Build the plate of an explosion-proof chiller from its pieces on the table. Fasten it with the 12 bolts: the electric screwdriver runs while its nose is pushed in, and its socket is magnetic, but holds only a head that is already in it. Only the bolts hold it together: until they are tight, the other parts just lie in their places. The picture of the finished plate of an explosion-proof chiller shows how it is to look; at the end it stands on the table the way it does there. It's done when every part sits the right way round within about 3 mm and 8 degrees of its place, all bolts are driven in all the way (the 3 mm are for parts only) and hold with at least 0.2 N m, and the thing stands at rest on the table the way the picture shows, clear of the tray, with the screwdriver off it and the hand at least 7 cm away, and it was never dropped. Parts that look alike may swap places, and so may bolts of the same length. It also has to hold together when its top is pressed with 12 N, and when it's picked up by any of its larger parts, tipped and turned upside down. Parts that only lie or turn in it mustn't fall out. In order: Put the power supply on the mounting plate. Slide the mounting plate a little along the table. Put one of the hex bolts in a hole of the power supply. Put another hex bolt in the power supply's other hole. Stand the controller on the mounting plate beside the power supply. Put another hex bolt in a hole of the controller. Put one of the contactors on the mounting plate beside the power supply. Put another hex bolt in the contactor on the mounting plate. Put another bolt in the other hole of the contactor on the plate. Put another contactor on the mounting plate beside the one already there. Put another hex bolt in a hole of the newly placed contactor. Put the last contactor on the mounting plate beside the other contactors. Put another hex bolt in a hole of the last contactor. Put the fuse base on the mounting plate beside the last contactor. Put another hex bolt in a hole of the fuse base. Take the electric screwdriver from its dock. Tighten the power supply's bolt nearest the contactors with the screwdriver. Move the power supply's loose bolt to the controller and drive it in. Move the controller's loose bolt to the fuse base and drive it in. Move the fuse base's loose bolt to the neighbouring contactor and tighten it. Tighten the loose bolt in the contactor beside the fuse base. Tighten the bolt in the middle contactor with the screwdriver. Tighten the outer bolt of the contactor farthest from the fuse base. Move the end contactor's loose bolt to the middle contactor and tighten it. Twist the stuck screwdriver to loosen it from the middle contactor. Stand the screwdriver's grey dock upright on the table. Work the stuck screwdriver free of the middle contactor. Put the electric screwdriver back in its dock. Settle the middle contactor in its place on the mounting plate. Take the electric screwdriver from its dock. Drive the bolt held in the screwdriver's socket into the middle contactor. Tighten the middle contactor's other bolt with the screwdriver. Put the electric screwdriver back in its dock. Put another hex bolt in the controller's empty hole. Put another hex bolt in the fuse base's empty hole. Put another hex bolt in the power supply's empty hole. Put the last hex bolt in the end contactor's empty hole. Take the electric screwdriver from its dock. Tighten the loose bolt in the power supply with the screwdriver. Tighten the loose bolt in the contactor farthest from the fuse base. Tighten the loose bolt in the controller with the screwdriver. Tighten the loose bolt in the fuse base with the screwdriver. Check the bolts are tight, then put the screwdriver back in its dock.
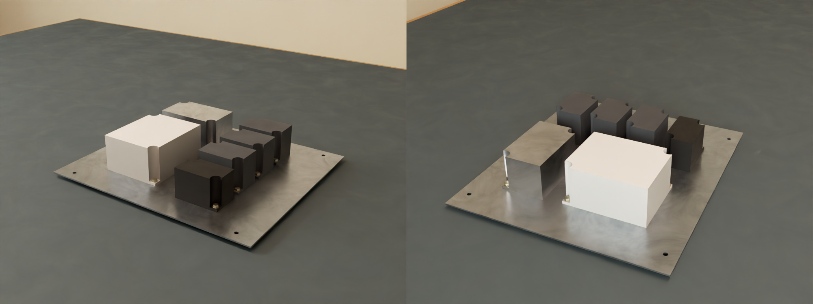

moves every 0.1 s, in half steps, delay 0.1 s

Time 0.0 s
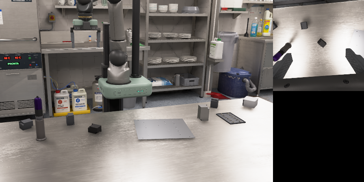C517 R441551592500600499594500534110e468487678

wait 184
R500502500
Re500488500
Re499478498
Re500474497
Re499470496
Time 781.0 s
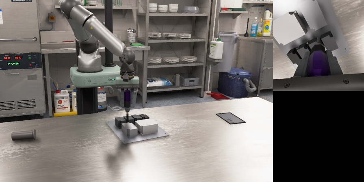C517 R488617578500600506400501493031e421506600

hold
hold
hold
hold
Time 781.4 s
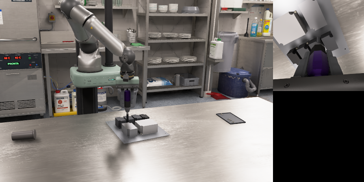C517 R488617578500600506400501493031e421506600

hold
hold
hold
hold
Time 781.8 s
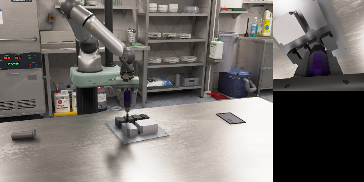C517 R488617578500600506400501493031e421506600

hold
hold
R497500497
hold
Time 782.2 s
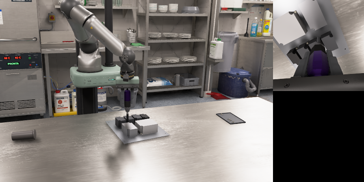C517 R488617578500600506400501493031e421506600

hold
hold
hold
hold
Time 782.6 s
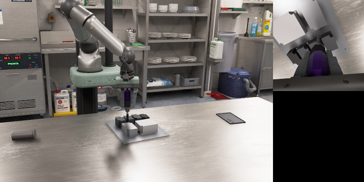C517 R488617578500600506400501493031e421506600

hold
hold
hold
hold
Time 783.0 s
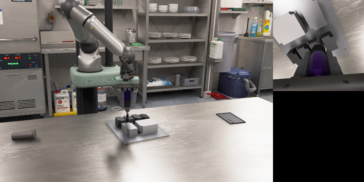C517 R488617578500600506400501493031e421506600

hold
hold
hold
hold
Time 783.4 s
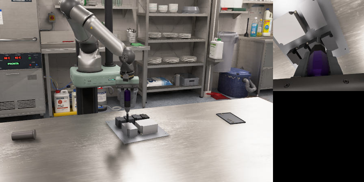C517 R488617578501600506400501493031e421506600

hold
hold
hold
hold
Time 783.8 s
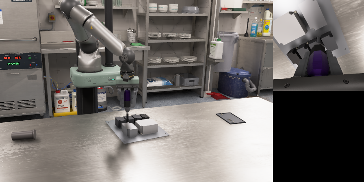C517 R488617578500600506400501493031e421506600

hold
hold
hold
hold
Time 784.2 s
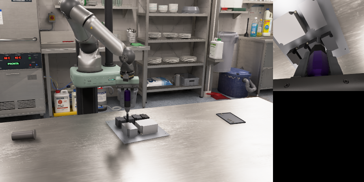C517 R488617578501600506400501493031e421506600

hold
hold
hold
hold
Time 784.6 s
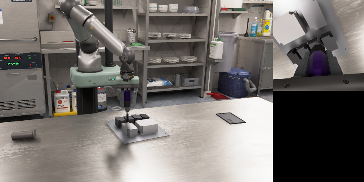C517 R488617578501600506400501493031e421506600

hold
hold
hold
hold
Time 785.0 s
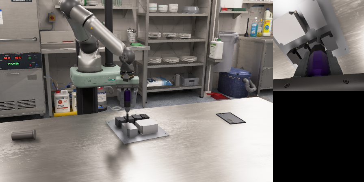C517 R488617578500600506400501493031e421506600

hold
hold
hold
hold
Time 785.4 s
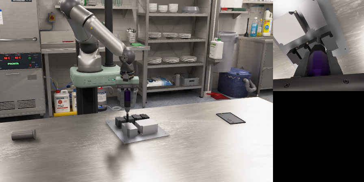C517 R488617578501600506400501493031e421506600

hold
hold
hold
hold
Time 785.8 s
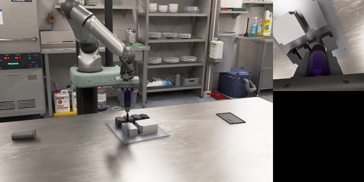C517 R488617578500600506400501493031e421506600

hold
hold
hold
hold
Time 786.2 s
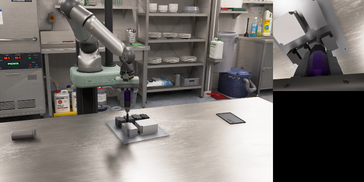C517 R488617578500600506400501493031e421506600

hold
hold
hold
hold
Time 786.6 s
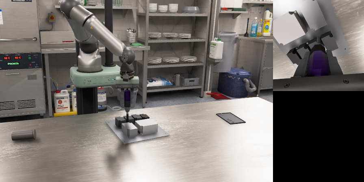C517 R488617578501600506400501493031e421506600

hold
hold
hold
hold
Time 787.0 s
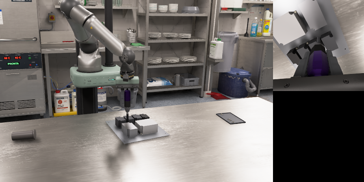C517 R488617578501600506400501493031e421506600

hold
hold
hold
hold
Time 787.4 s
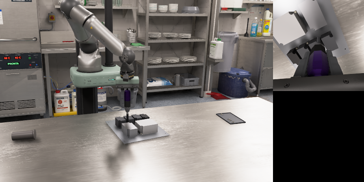C517 R488617578501600506400501493031e421506600

hold
hold
hold
hold
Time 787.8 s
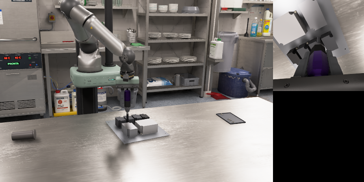C517 R488617578500600506400501493031e421506600

hold
hold
hold
hold
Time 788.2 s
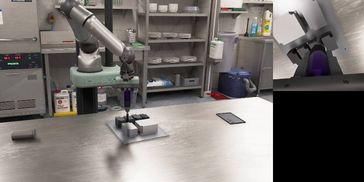C517 R488617578500600506400501493031e421506600

hold
hold
hold
hold
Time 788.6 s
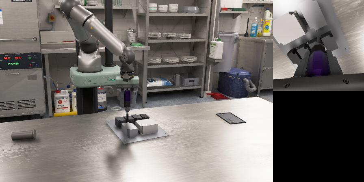C517 R488617578501600506400501493031e421506600

hold
hold
R499500498503500500500
R499500498500500500500
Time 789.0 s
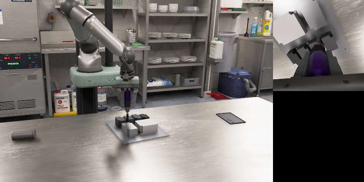C517 R488617578500600506400501493031e421506600

R500500500
R499500498500500500500
hold
hold
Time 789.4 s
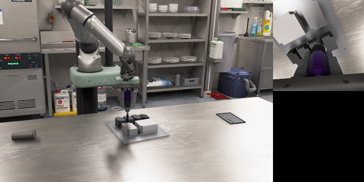C517 R488617578500600505400501493031e422505600

hold
hold
hold
hold
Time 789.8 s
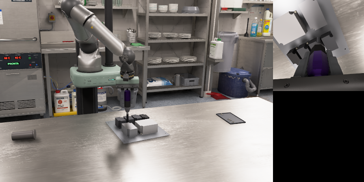C517 R488617578500600505400501493031e422505600

hold
hold
hold
R500500497501500502515
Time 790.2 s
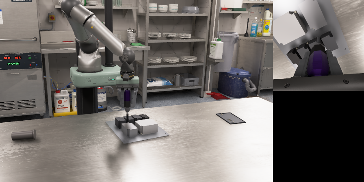C517 R488617578500600505400501493031e422505600

R500500497501500502511
hold
hold
hold
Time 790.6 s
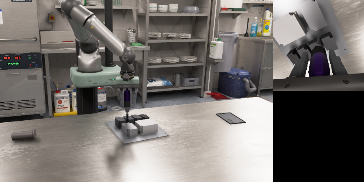C517 R488617578500600505400500493042e422505600

hold
hold
hold
hold
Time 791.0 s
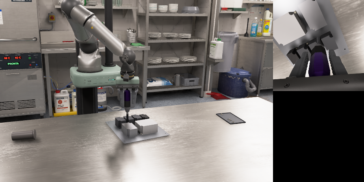C517 R488617578500600505400500493042e422505600

hold
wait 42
R500500500500500500505
R498500501499500498500
R498502504497500497497
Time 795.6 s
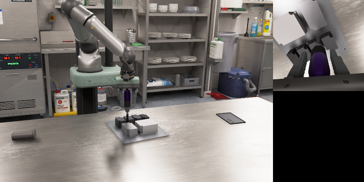C517 R488617578500600505400500493047e422505600

hold
hold
hold
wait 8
R500500500500508500500
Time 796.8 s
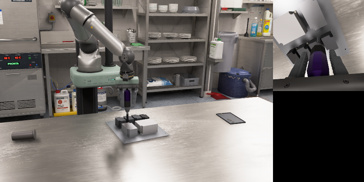C517 R488617578501600504400501493044e421505600

R500500500501548502500
R500498500503590503500
R501498502503608503500e531474518
R500500500501610504500
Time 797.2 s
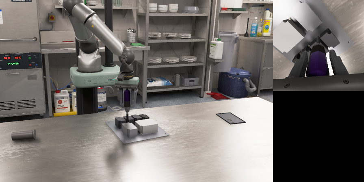C517 R488617579502600505404500529044e425502602

R499500498501610504500
R500500500503610503500
R498500501503610503500
R498500501501610504500
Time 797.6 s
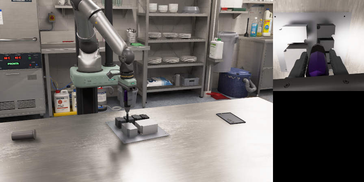C517 R490617580503600504459498591044e432496607

R498498501501610504500e534484521
R500500500503610503500
R500500500503610503500
R503500500503610503500
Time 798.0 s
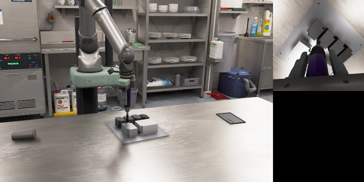C517 R491617579504600503542496591044e440492612

R500500500503610503500
R499500498503612503500
R500500500503610503500
R503500500501610504500
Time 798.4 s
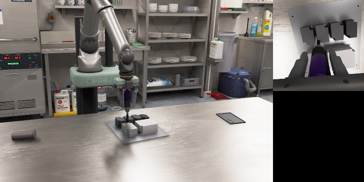C517 R492618577503600501596496527044e449489617

R503500500502610506500
R503500500503610503500
R499500498503610503500e527498516
R497500500503610503500
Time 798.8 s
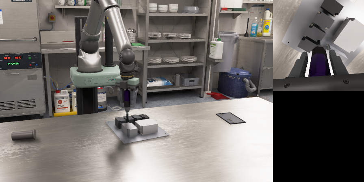C517 R491618576502600501583499445044e458488622

R500500500501610504500
R502500499501602504460
R502500499501562502460
R498500501501520502467
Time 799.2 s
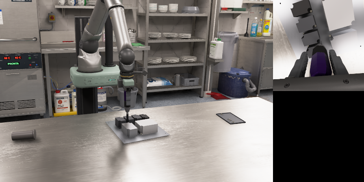C517 R489618575500600502516502401033e465488626

hold
hold
hold
hold
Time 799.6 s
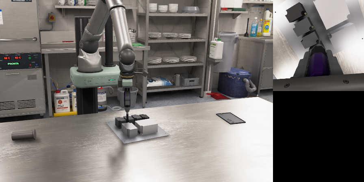C517 R489618575500600502506502400031e466488627

hold
hold
hold
hold
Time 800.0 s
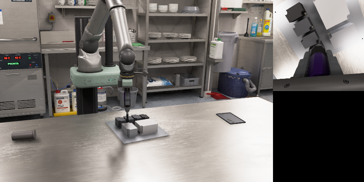C517 R489618575500600502506502400031e466488627

hold
hold
hold
hold
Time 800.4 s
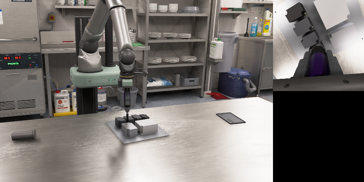C517 R489618575500600502506502400031e466488626

hold
hold
hold
hold
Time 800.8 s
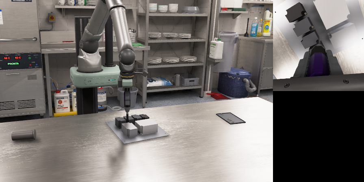C517 R489618575500600502506502400031e466488626

hold
hold
hold
hold
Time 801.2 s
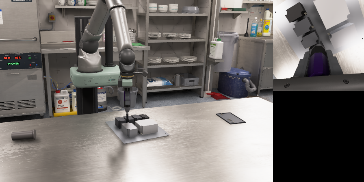C517 R489618575500600502506502400031e466488627

hold
hold
hold
hold
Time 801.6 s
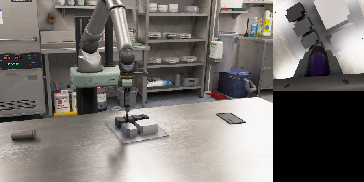C517 R489618575500600502506502400031e466488626

hold
hold
hold
hold
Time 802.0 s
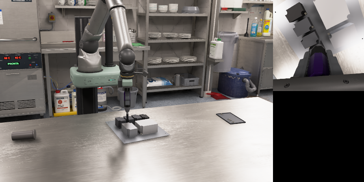C517 R489618575500600502506502400031e466488627

hold
hold
hold
hold
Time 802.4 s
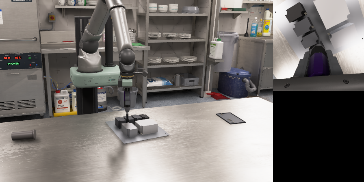C517 R489618575500600502506502400031e466488627

hold
hold
hold
hold
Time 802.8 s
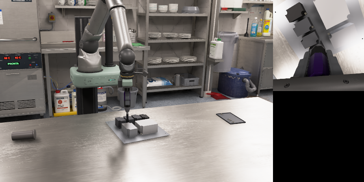C517 R489618575500600502506502400031e466488627

hold
hold
hold
hold
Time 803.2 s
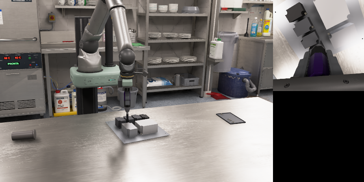C517 R489618575500600502506502400031e466488626

R498498504
R498496504
R498494504
hold
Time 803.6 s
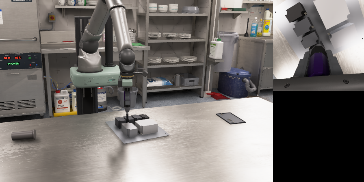C517 R489618575500600502506502400031e466488627

hold
hold
hold
hold
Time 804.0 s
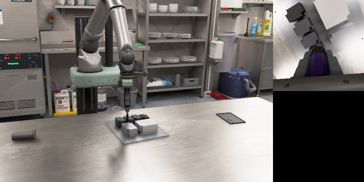C517 R489618575500600502506502400031e466488627

hold
hold
R498494504499476498500
R498494504499432498500
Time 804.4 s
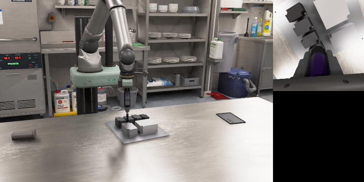C517 R489618575500600502508502400031e465488626

R498494504497398497500
R498494504499388496500
R500494503499386496500e458498478
R500496503500386497500
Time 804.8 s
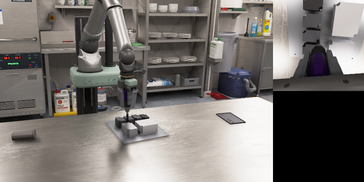C517 R491618575501600501565501424031e460488623

R500496503500386497500
R500496503500386497500
R500496503500388497500
R500494503499388498500
